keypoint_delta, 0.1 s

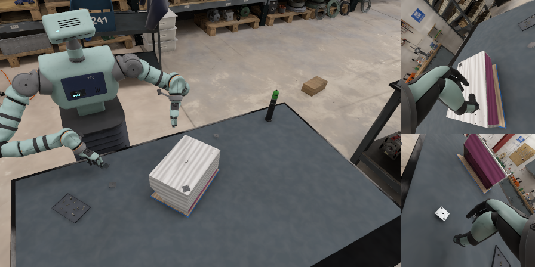R -471 1092 888, 0 100 0, 96 0 -27, 31, tips 13 9 105, 13 69 105, 5 37 62. L -84 880 980, 0 100 0, -10 0 99, 12, tips 14 -22 91, 15 -57 92, 5 -36 62. Base. Camera 1151, 4 69 72, 100 -5 0

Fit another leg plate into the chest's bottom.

R517514526509499495490499504t500509500i500491499m500500498 L500500500501500496500500505t500499500i499499500m500500500 B500500500
